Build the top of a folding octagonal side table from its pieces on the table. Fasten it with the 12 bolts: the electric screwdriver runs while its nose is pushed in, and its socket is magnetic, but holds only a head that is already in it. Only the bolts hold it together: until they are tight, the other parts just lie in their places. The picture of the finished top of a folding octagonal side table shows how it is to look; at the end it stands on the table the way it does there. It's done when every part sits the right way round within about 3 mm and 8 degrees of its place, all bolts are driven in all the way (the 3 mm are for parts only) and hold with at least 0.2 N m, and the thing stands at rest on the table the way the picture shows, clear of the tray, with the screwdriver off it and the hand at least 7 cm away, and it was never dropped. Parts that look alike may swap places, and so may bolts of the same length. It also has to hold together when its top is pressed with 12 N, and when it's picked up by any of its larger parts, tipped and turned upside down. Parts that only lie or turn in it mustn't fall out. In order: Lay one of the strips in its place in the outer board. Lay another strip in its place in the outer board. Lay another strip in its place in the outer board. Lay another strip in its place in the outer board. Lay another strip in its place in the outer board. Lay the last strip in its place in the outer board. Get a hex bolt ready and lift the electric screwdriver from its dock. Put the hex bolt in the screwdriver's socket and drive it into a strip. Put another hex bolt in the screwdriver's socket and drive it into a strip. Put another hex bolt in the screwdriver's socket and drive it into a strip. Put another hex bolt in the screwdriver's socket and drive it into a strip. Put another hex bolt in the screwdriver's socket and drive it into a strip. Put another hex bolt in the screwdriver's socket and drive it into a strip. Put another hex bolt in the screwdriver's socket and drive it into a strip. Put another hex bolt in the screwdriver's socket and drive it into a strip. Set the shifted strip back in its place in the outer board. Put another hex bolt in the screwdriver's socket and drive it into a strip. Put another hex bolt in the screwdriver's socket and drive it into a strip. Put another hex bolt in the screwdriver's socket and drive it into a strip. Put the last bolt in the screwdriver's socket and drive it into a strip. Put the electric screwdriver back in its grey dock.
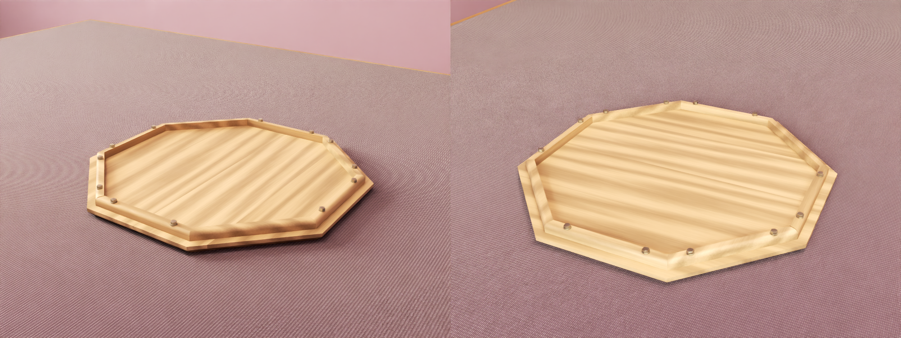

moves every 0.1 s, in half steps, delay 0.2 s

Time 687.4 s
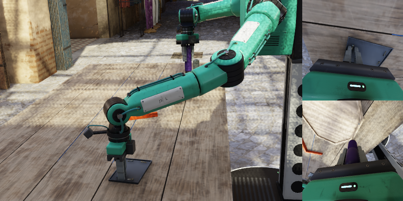C518 R544601715500599488581508558033e563554813 L476646510500600500519500598009e562569540

hold
hold
hold
hold
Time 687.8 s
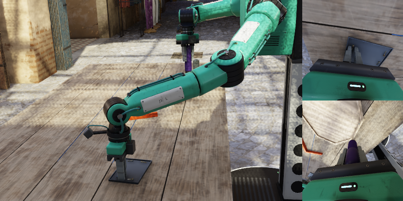C518 R544601715500599488581508558033e563554813 L476646510500600500519500598009e562569540

hold
hold
hold
hold
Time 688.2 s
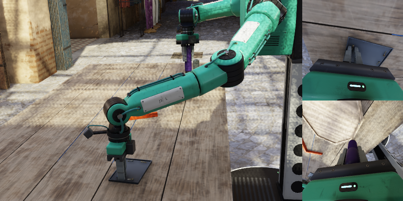C518 R544601715500599488581508558033e563554813 L476646510500600500519500598009e562569540

hold
hold
hold
hold
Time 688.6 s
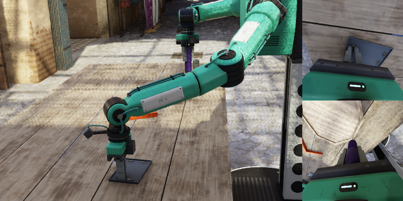C518 R544601715500599488581508558033e563554813 L476646510500600500519500598009e562569540

hold
hold
hold
R502498496504500500500 L503498501500500500491
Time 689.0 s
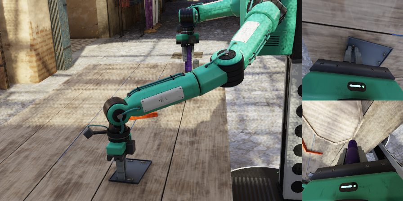C518 R544601715500599488581508558033e563554813 L476646510500600500519500598009e562569540

R502498485512498500500e467488469
R501498478516498499500
R501498478516500499500
R502502485512500500500 L502494503
